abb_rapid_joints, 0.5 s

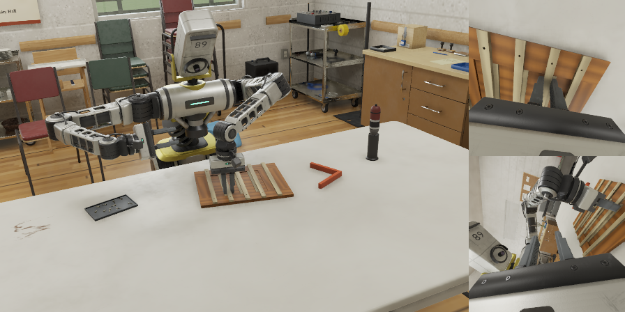R joints 81 84 -84 115 -1 59 -34, 356 -178 211, 0 100 0, 50 0 -86, 32. L joints 107 2 -114 77 -67 72 54, 458 -35 24, 0 0 -100, -24 -97 0, 13. Torso joints 241. Base. Camera 1744 -518 734, -85 34 -39, 39 92 -5
T_ROB_R: MoveAbsJ [80.5,84.2,-84.5,114.9,-0.6,59.5,-33.7], vmax, fine, tool0;
T_ROB_R: g_MoveTo 32.5;
T_ROB_L: MoveAbsJ [107.2,2.1,-114.4,77.4,-66.6,71.6,54.2], vmax, fine, tool0;
T_ROB_L: g_MoveTo 13.5;
Set_torso [240.8];
Set_base [0.0,0.0,0.0];

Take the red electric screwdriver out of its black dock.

T_ROB_R: MoveAbsJ [80.4,84.2,-84.5,114.9,-0.6,59.5,-33.9], vmax, fine, tool0;
T_ROB_L: MoveAbsJ [107.0,2.1,-114.5,77.5,-66.7,71.5,54.3], vmax, fine, tool0;
T_ROB_L: g_MoveTo 27.5;
Set_torso [244.9];
Set_base [-0.1,0.0,0.0];
